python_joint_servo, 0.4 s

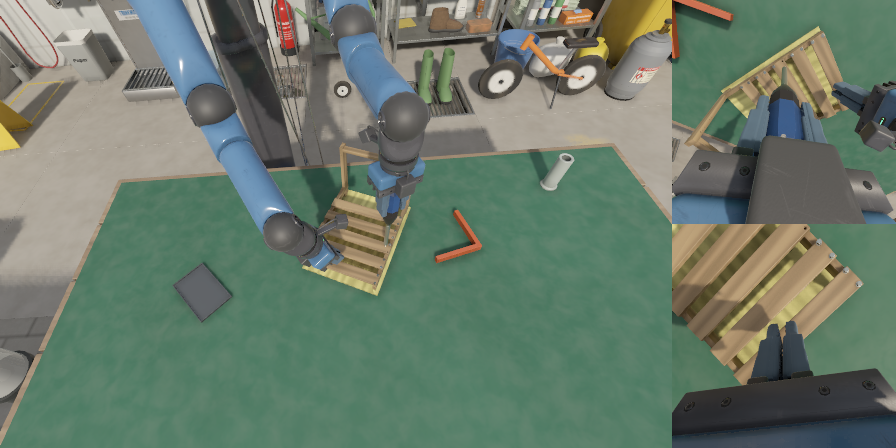R joints 0 36 43 28 -81 84, 629 -117 98, -1 46 -89, 100 1 -1, 7. L joints -19 52 47 1 -99 12, 670 8 253, -2 -1 -100, -13 -99 1, 34. Torso joints 760. Base. Camera 994 -290 802, -52 26 -81, 53 85 -6
right.servo_j([0.007, 0.629, 0.756, 0.483, -1.415, 1.473])
right.gripper.move(0.007)
left.servo_j([-0.336, 0.902, 0.812, 0.016, -1.723, 0.204])
left.gripper.move(0.034)
torso.move(0.760)
base.move(0.000, 0.000, 0.000)

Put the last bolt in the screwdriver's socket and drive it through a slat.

right.servo_j([0.003, 0.640, 0.736, 0.478, -1.401, 1.473])
right.gripper.move(0.009)
left.servo_j([-0.332, 0.921, 0.740, 0.005, -1.668, 0.193])
left.gripper.move(0.023)
